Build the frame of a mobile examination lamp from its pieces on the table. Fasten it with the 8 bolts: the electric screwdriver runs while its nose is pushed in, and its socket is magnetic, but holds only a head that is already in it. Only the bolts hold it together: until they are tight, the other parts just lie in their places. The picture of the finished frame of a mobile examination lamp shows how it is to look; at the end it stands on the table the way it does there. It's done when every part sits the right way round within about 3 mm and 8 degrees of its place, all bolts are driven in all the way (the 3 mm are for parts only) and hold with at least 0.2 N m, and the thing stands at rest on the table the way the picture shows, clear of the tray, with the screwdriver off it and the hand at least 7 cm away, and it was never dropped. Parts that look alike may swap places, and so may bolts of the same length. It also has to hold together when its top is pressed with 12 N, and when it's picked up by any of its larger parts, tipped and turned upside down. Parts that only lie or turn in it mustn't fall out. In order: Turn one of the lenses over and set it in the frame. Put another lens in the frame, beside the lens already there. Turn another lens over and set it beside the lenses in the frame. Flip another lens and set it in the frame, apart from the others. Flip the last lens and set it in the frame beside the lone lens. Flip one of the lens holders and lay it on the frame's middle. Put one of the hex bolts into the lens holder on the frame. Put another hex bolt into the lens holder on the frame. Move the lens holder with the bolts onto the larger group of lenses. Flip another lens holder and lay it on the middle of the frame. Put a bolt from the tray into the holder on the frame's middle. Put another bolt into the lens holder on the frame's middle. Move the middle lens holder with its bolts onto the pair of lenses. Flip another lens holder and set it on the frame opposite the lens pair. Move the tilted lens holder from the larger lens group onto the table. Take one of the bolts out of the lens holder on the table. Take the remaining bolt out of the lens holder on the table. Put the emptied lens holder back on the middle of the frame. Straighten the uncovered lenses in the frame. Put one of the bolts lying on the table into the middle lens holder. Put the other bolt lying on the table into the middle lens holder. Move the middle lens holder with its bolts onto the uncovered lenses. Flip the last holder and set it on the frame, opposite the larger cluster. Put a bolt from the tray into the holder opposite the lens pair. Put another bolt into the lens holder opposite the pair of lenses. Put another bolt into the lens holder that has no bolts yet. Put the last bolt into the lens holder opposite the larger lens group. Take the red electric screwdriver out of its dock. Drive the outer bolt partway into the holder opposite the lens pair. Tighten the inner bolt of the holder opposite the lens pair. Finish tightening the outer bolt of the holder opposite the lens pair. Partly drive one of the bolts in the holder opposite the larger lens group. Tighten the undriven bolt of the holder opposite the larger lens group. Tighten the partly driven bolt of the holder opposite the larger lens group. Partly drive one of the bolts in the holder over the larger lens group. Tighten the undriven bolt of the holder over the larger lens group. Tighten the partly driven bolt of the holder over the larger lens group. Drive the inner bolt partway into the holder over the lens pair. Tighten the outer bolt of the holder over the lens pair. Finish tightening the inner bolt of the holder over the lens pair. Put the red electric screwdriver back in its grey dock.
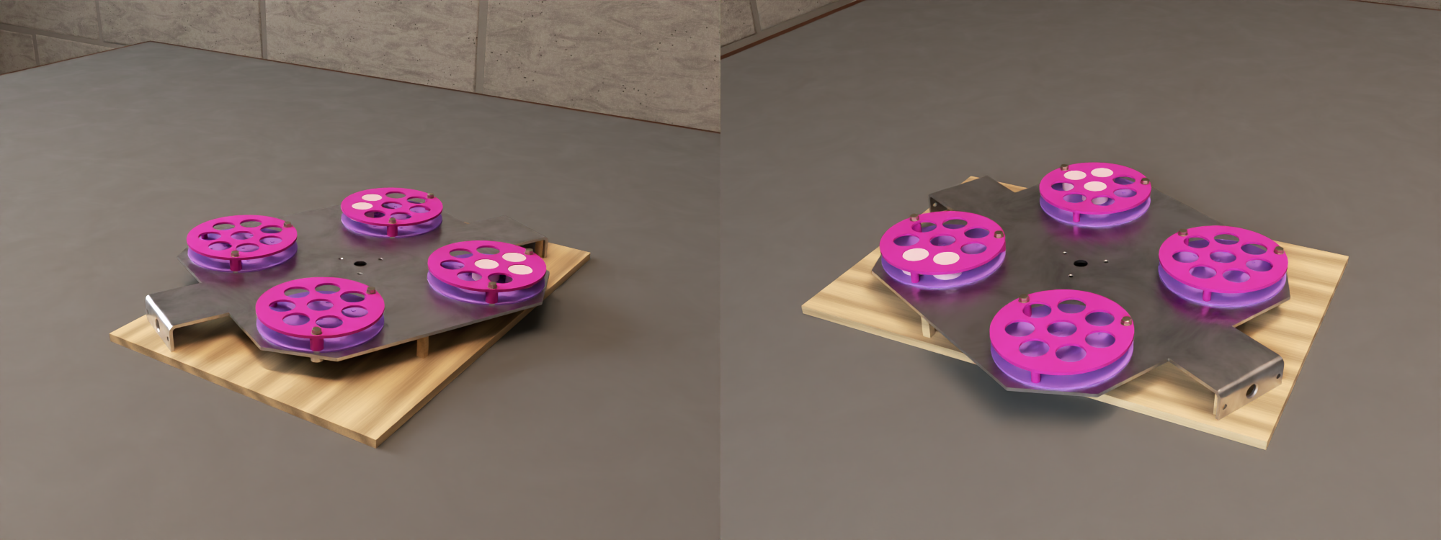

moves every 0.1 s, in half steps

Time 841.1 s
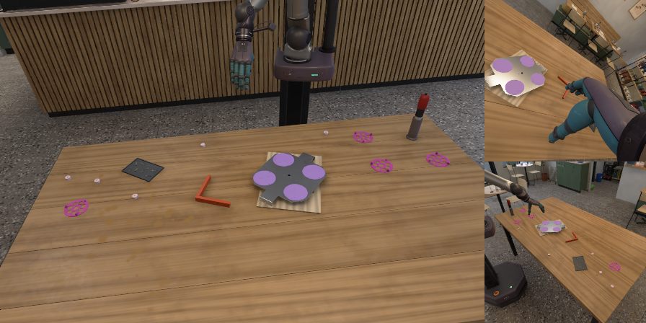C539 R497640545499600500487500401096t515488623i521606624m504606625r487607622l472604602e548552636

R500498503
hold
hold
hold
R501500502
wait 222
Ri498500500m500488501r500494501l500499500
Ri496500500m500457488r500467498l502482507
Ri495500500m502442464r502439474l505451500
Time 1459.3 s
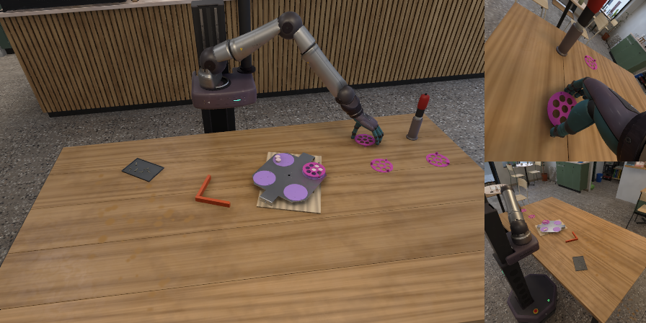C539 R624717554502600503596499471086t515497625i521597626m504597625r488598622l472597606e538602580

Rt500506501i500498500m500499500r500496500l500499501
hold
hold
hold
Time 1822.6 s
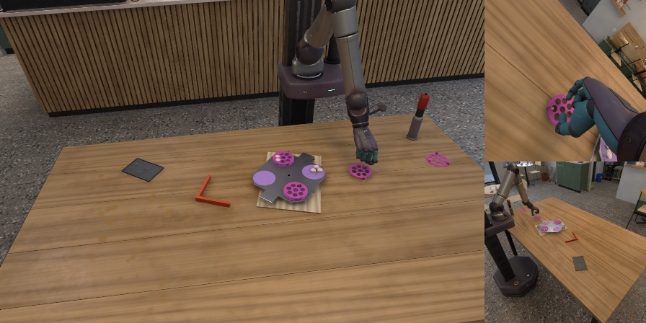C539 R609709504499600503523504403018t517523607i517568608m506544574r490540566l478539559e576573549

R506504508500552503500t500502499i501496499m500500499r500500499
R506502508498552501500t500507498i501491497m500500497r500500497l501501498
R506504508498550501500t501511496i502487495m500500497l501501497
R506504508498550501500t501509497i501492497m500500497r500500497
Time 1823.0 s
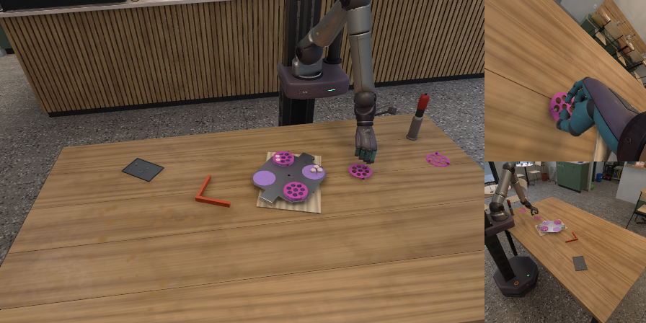C539 R610709505499600503499503400007t517530605i519560605m506544571r490540564l479540558e590573553

R506504508497550502500t500497502i499507503m500500502r500500502l500500502e556512519
R506504508496550501500r500500502l500500502
R504504509496548501500r500500502
R504502509496544501500m500500502r500500501l500499501
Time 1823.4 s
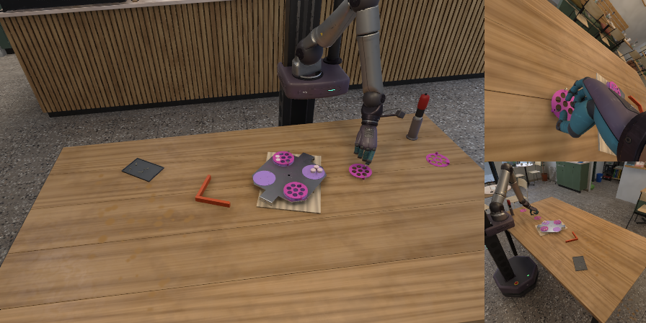C539 R611710506500600501469501405012t517528606i518566608m506544573r490540566l479540559e597575556

R504502509498536501500
R502502506498526501500
R501502504499516498500
R498500504499510498500
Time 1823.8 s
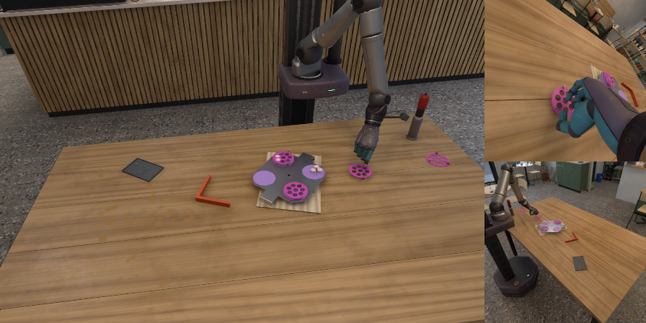C539 R612711507500600500456500410013t517527607i518567608m506544575r490540566l478539560e600576556

hold
R498498501500502500500
hold
hold
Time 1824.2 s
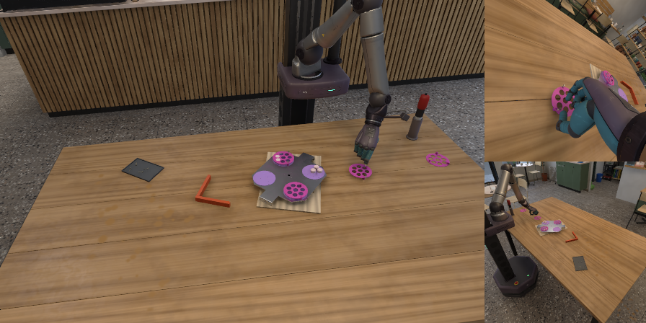C539 R612711507500600500454500411013t517527607i518567608m506544575r490540566l478539560e600577556

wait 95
R498502501
R497506502t500501500i500499500
R497514502
R497520502
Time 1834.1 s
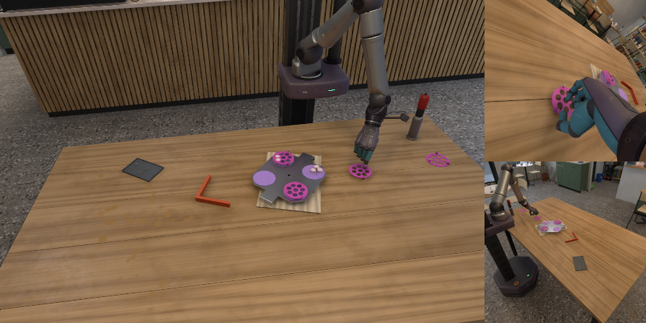C539 R612712507500600500454500411012t517528607i518566608m506544575r490540566l478539560e600577555

R496526501t500503499i500497499m500500498r500500499l501501499
R496528501t500505498i500496498m500500497r500500497l501500497
R495526504t501505498i501495498m500500497l501500497
R495522504t500499501i500501501m500500502r500500501l500500501
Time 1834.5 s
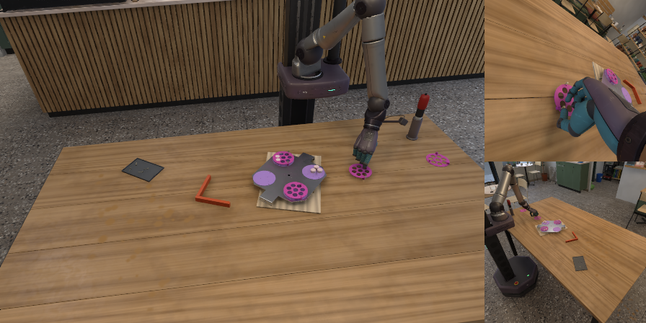C539 R611716507500600500454500411006t518532605i518562606m507544572r490540564l479539557e602580553

R497518502m500500502l500500502
R497514502m500500502
R498510501l500500501
hold
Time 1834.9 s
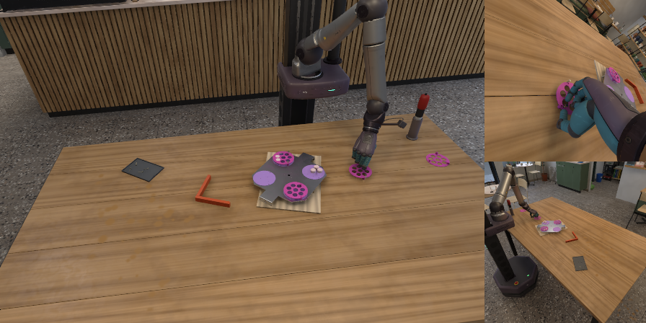C539 R611719507500600500454500411009t517530606i518564608m507543574r490540566l479539559e604583552

R498502501
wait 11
R500500503
hold
hold
hold
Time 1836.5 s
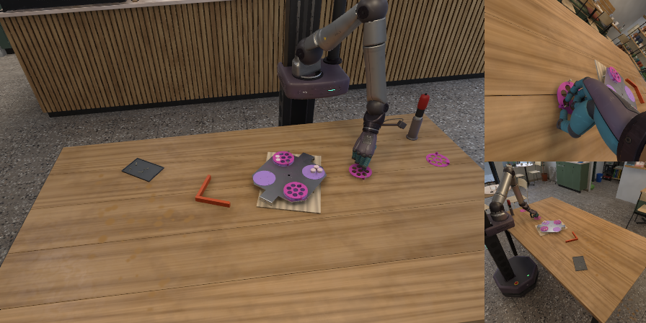C539 R611719507500600500454500411009t517530606i518564608m507543574r490540566l478539560e604583552

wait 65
Rt500503500i500496500
Rt500505500i500495500
Ri500495500
Ri501495500
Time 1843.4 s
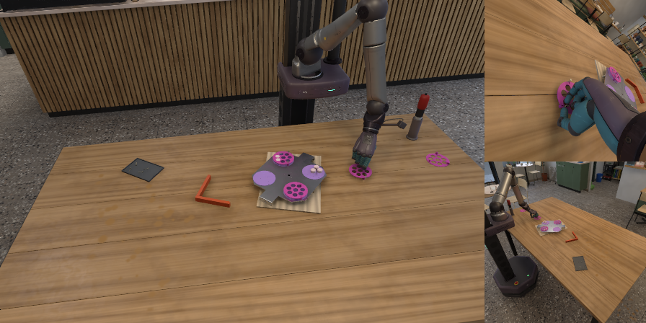C539 R611719507500600500454500411002t517534607i518559608m507543574r490540566l478539560e604583552

Ri501495500
Rt500501500i501495500
Rt500502500i500495500
Rt500503500i500496500
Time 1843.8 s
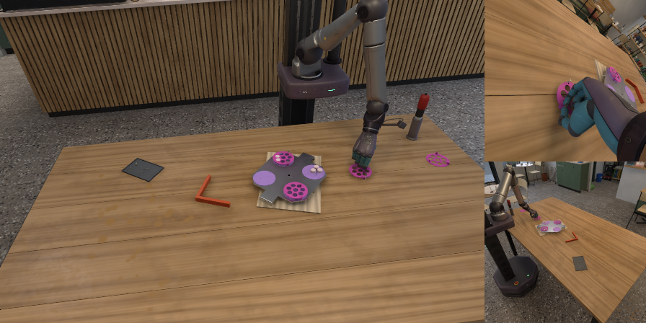C539 R611719507500600500454500411000t517536607i519553608m507543574r490540566l479539560e604583552

Rt500504500
Rt500499499i500499499
Rt501500498i501497498m500500499r500500499l500500499
Rm500500497r500500497l500500498
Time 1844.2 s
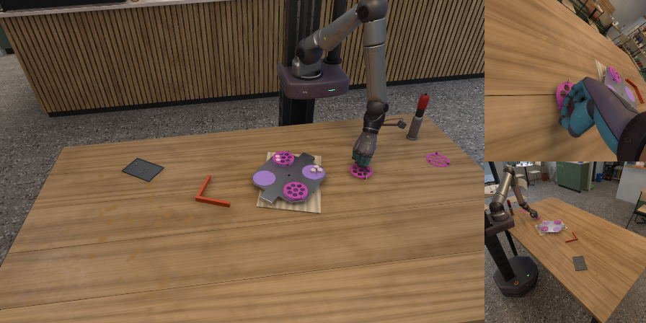C539 R611719507500600500454500411000t518536606i519551608m507543573r490540565l479539559e604583552

Rt500503499l501500497
Rm500500497r500500497
Rm500500497r500501498l500501498
hold
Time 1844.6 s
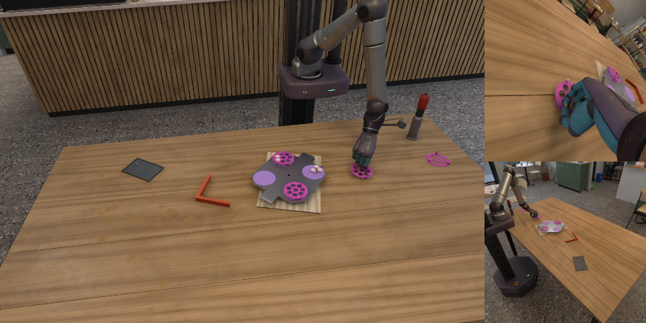C539 R611719507500600500454500411000t517538606i520551607m507543569r490541562l479540556e604583552

Ri500498499r500501499l500501499
hold
hold
hold
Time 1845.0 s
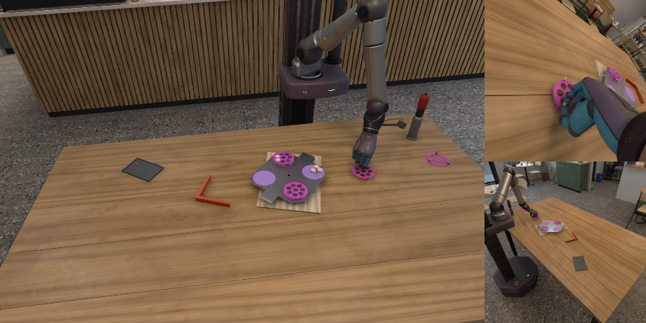C539 R611719507500600500454500411000t517538606i520550607m507543568r490541561l479540555e604583552

Ri500498499
Rt500501500i500499500
hold
Rt500502500
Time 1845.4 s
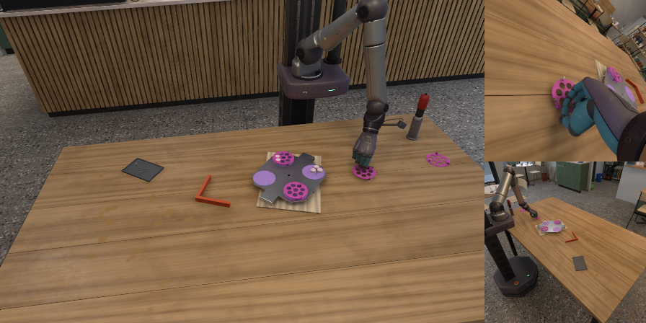C539 R611719507500600500454500411000t517539606i520549607m507543568r490541561l479540555e604583552

hold
hold
hold
hold
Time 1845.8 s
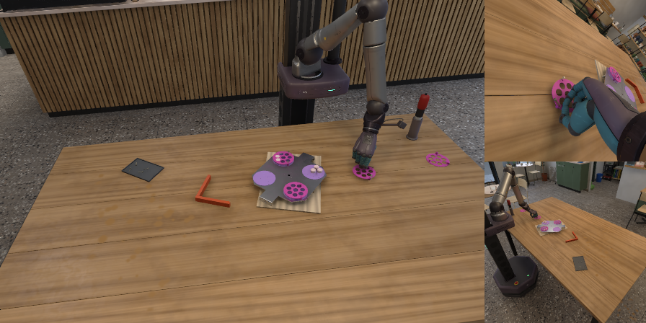C539 R611719507500600500454500411000t517539606i519550607m507543568r490541561l479540555e604583552

hold
hold
hold
hold
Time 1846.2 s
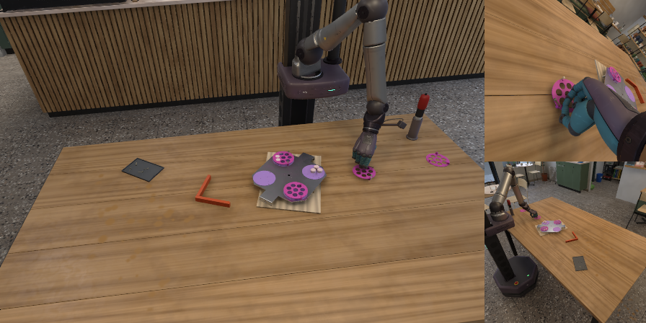C539 R611719507500600500454500411000t517539606i519550607m507543568r490541561l479540555e604583552

hold
hold
hold
hold
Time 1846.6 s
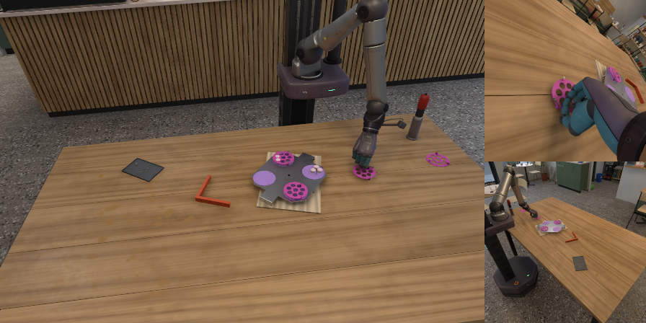C539 R611719507500600500454500411000t517539606i519550607m507543568r490541561l479540555e604583552

hold
hold
hold
hold
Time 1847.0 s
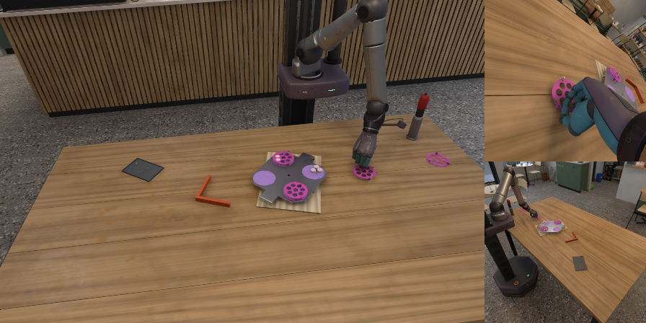C539 R611719507500600500454500411000t517539606i519550607m507543568r490541561l479540555e604583552

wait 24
R498496501
R498488501e504492502
R498484501
R498486501
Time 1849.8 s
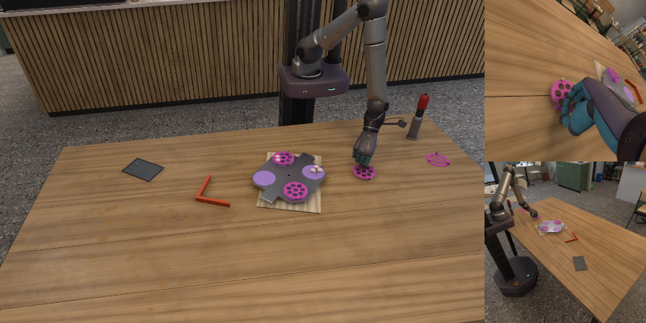C539 R611718507500600500454500411000t517539606i519550607m507543568r490541561l479540555e604582552

hold
hold
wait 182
R498496501
R498494501t501500500i500502500m500500502r500500501l500499501
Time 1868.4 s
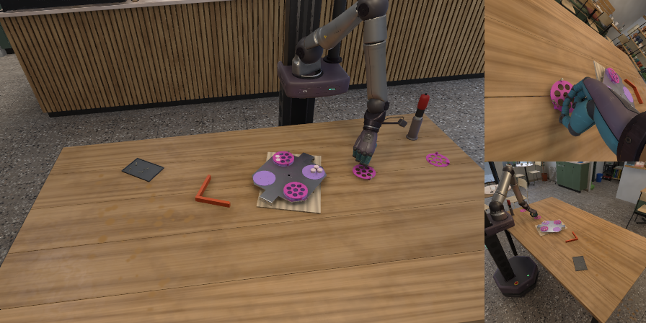C539 R611717507500600500454500411000t517539606i519550607m507543568r490541561l479540555e604581552

R498488501t500496500i499508500r500499504l500499503
R498482501500498500500t500494501i499510501m500500502r500499505l500499504
R502476499502494499500t500493501i499510501m500500502
R505474496504488499500t500494501i499507500m500500502
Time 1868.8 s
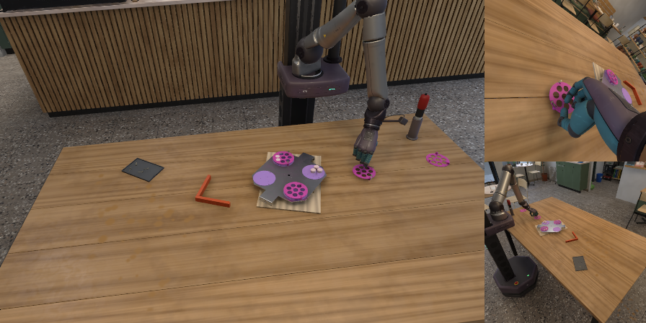C539 R612715507500600501456500410005t517533607i518561608m507543571r490540566l479539559e603579553

R511478495506482498500t500495501i499505500m499500503
R516482491510472497500t500497500
R521490488512464496500t500499499
R524494485514458495500
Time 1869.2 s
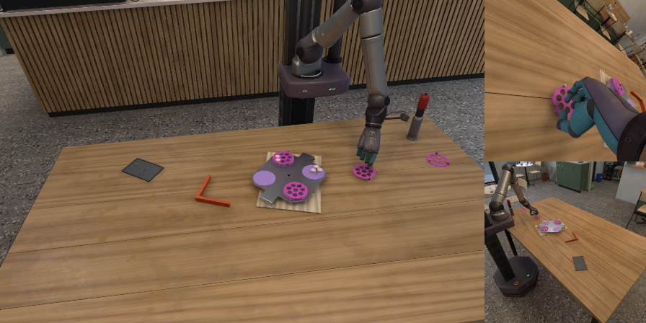C539 R614712506500600505467505406010t517529607i518565608m506543574r490540566l479539559e599577554

R525496484514456495500t500499500i500501500
R525498484513454493500t500499500
R524498485513454493500
R519498486510452493500
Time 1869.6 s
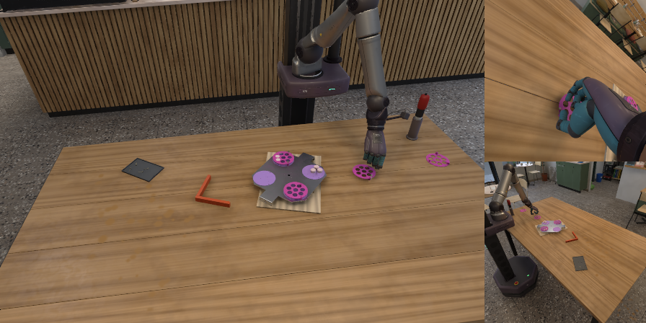C539 R618712503501599513491513401011t517529606i518566608m506543574r490540566l479539559e595576552

R518498487510452493500
R515498487507450493500
R512498486505450494500t500499500
R509498486503450493500
